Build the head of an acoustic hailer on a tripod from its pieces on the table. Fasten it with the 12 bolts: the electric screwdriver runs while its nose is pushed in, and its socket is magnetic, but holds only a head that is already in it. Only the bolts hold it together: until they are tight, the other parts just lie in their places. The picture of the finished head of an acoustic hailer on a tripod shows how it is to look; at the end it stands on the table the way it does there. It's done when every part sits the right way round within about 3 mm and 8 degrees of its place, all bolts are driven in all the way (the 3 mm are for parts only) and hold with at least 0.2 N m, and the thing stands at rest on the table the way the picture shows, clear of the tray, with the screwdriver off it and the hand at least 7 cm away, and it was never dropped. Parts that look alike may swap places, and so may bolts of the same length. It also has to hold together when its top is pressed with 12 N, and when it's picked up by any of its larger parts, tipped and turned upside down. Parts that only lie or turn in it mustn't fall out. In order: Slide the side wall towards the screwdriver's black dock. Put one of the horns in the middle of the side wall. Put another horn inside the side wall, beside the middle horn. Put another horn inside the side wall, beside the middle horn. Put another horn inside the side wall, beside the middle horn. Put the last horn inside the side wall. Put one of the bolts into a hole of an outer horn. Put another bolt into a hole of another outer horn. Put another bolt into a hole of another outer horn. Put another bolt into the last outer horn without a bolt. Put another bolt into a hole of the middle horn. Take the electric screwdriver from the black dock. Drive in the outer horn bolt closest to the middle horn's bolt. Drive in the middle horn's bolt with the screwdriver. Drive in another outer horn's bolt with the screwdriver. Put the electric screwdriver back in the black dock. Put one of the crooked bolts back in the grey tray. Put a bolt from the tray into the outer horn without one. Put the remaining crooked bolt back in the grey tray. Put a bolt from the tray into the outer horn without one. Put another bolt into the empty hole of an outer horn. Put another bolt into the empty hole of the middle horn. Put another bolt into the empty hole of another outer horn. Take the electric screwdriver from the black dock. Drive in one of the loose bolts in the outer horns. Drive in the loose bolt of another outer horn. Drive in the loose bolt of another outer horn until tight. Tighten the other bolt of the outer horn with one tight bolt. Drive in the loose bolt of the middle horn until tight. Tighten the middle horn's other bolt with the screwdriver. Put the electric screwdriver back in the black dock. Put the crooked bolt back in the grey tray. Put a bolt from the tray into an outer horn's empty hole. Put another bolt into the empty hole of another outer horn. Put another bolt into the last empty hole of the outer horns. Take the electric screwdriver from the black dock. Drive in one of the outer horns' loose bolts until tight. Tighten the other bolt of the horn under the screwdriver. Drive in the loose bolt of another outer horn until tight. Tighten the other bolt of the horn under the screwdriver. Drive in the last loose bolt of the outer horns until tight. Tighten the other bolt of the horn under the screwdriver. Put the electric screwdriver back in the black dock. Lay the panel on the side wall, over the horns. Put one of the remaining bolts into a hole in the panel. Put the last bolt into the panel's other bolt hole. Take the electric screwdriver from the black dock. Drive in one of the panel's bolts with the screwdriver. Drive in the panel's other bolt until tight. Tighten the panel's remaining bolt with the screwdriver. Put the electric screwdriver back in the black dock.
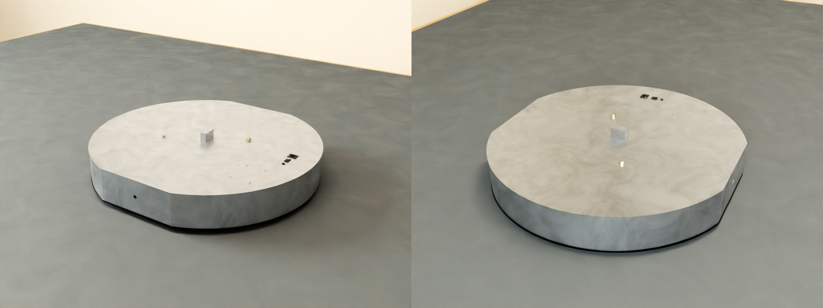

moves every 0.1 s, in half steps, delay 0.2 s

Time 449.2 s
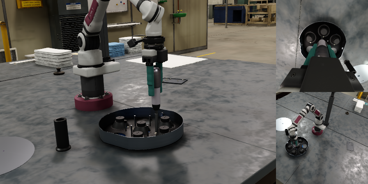C516 R509571500499600498437498422035

hold
R502496502
R502490504
R502488504
hold
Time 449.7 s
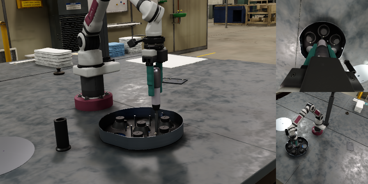C516 R509570500499600498437498422035

hold
hold
hold
hold
R500492498
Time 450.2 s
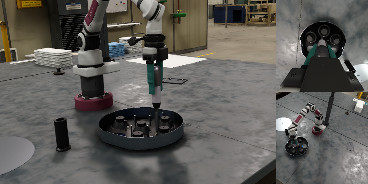C516 R509569500499600498437498422035

R500480496
R499470490
R499470484
R499478482
hold
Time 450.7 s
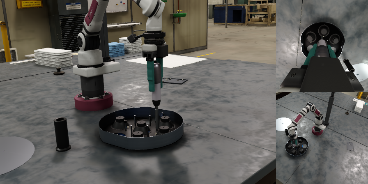C516 R509565499499600498437498422035

hold
hold
hold
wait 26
R496510502
R492530506
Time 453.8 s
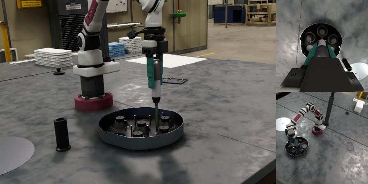C516 R509564497499600498437498422035

R493536510
R494520506
R498504502
hold
hold
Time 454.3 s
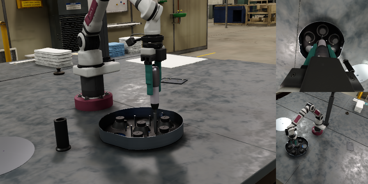C516 R508569499499600498437498422035

hold
hold
hold
hold
R500502500
R500504500
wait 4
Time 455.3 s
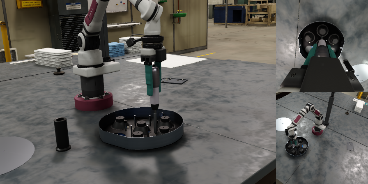C516 R508570498499600498437498422035

hold
R500502504
R500502506
R500502508
hold
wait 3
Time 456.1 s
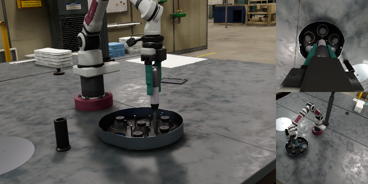C516 R508570499499600496437496422035

hold
R500502504
R500502506
R500502508
hold
hold
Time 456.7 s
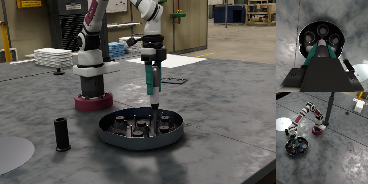C516 R508570500499600497437497422035

hold
hold
hold
R500498496
R500492494
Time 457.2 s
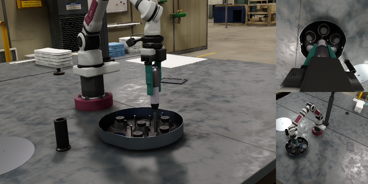C516 R508570500499600498437498422035

hold
hold
hold
hold
hold
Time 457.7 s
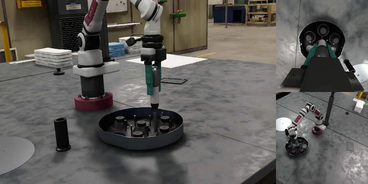C516 R508570500499600498437498422035

hold
hold
hold
hold
hold
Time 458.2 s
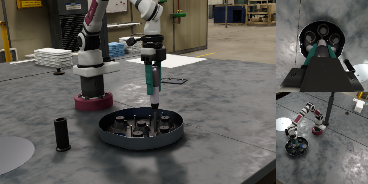C516 R508570500499600498437498422035

hold
hold
hold
hold
hold
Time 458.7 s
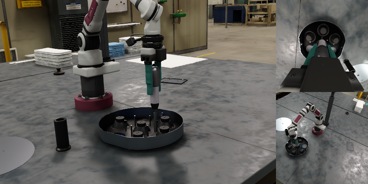C516 R508570500499600498437498422035

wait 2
R500496500
R500484498
R502470494
R505470488
R507476486
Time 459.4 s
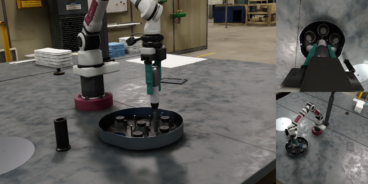C516 R508568499499600498437498422035

R505488490
R504494496
R502498498
hold
hold
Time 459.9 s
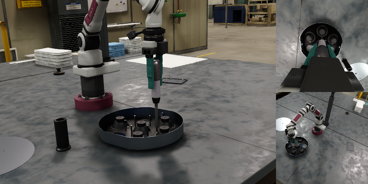C516 R509564497499600498437498422035

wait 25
R498488500
R494472498
R477464489
R451466477
R430476468
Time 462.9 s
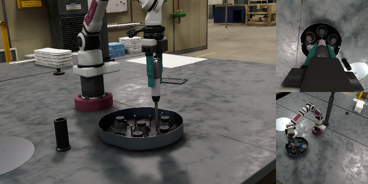C516 R508560497499600498437498422035

R424492464
R430510468
R445522477
R463528486
R482528493
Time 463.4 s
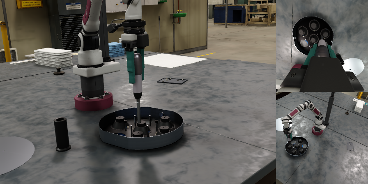C516 R491558489500600498437499422035

R494520498
hold
hold
hold
hold
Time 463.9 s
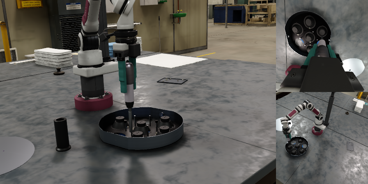C516 R488564488499600498437498422035

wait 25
R498506502
R494522508
R491534513
R491526511
hold
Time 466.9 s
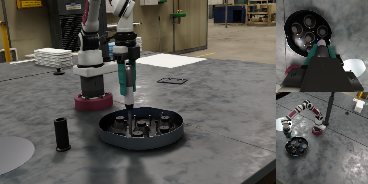C516 R487568489499600498437498422035

R498500500
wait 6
R500500500
R500504500
hold
hold
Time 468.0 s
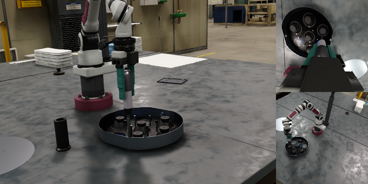C516 R486570490499600498437498422035

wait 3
R500502502
R500502504
hold
R498502504
hold
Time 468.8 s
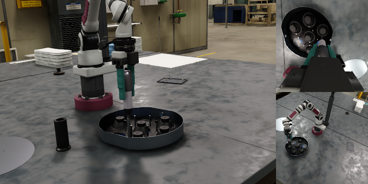C516 R486570490499600498437497422035

hold
R500502500
hold
hold
R500498500
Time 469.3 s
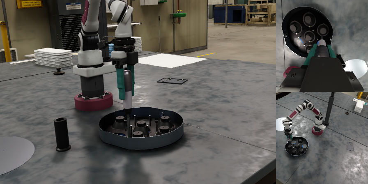C516 R486570490499600498437498422035

R500496500
hold
hold
hold
hold
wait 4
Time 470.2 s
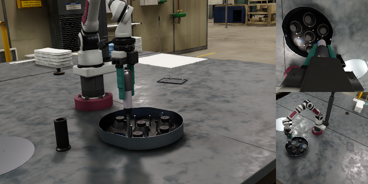C516 R486569490499600498437498422035

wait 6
R502498496
R502498494
R502498494
hold
hold
hold
hold
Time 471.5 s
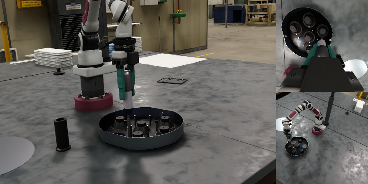C516 R486569489499600498437498422035

hold
hold
R500500500
R500502500
R500502500
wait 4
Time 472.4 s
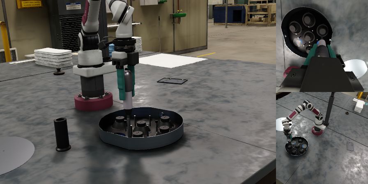C516 R486570489499600498437498422035

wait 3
R502494500
R502480498
R502468496
R504468494
R506478494
R504488496
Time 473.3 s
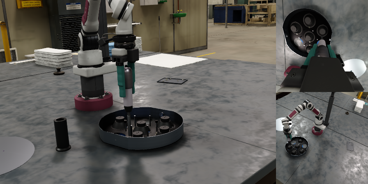C516 R487566489499600498437498422035

R502496498
hold
hold
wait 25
R498506502
R496524506
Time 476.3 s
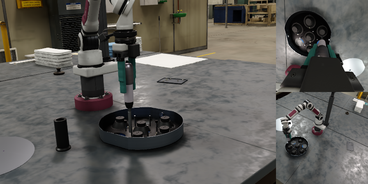C516 R487564488499600498437498422035

R494534508
R494524506
hold
hold
hold
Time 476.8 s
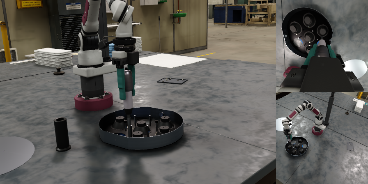C516 R486569489499600498437498422035

hold
hold
hold
hold
R500502500
R500504500
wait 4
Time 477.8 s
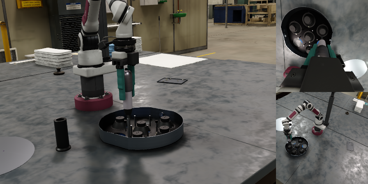C516 R486570489499600498437498422035

hold
R502500498
R504500496
R504500494
hold
hold
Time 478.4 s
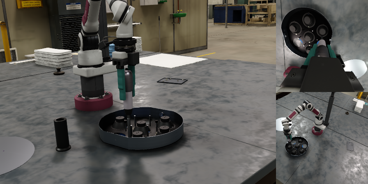C516 R487570489499600499437498422035

hold
hold
hold
R502502498
R504502498
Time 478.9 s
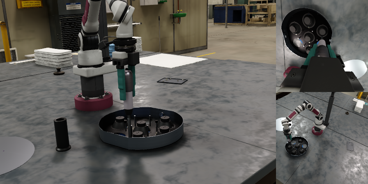C516 R487570489499600499437498422035

hold
hold
R502502498
hold
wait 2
R504502498
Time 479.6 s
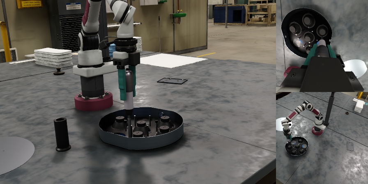C516 R487570489498600499437498422035

R504502496
hold
hold
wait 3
R502500498
R500498500
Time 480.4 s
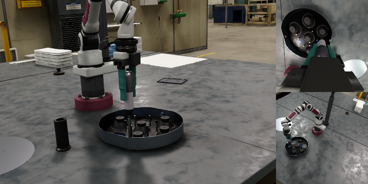C516 R487570488498600499437498422035

R498496502
hold
hold
hold
hold
hold
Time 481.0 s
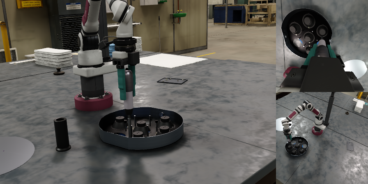C516 R487570489499600498437498422035

hold
hold
hold
hold
hold
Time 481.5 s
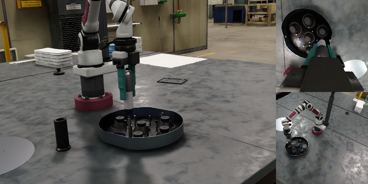C516 R487570489499600498437498422035

hold
hold
hold
hold
hold
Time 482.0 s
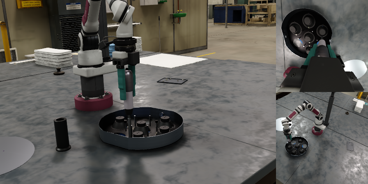C516 R487570489499600498437498422035

R500494500
R500482500
R500470498
R502470496
R504476496
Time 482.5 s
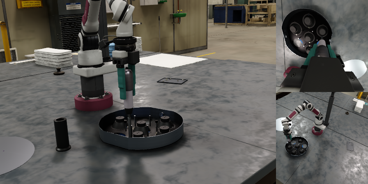C516 R487568489499600498437498422035

hold
R500494500
hold
R500498500
hold
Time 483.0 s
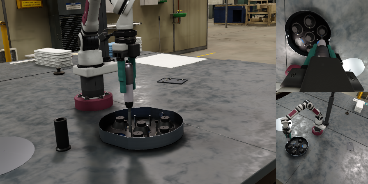C516 R487564488499600498437498422035

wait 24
R498502502
R496518504
R492532508
R491530511
hold
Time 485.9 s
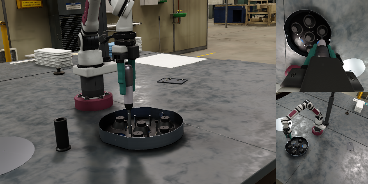C516 R487568489499600498437498422035

hold
R500498500
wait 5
R500500500
R500504500
hold
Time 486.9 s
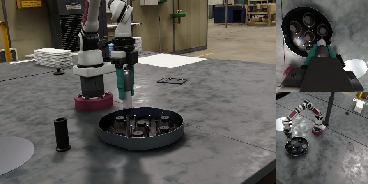C516 R486570490499600498437498422035

hold
hold
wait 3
R498502502
hold
R498502502
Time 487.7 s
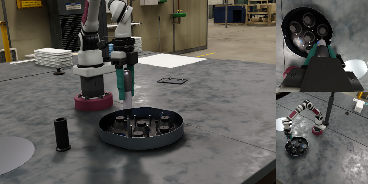C516 R486570490500600498437498422035

hold
hold
hold
hold
hold
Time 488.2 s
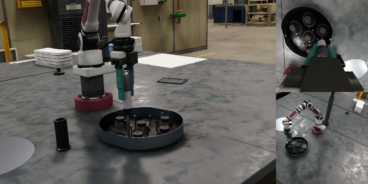C516 R486570490499600498437498422035

R500500500
R500498500
R500498500
hold
hold
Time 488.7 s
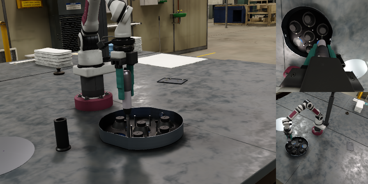C516 R486570490499600498437498422035

hold
hold
hold
hold
hold
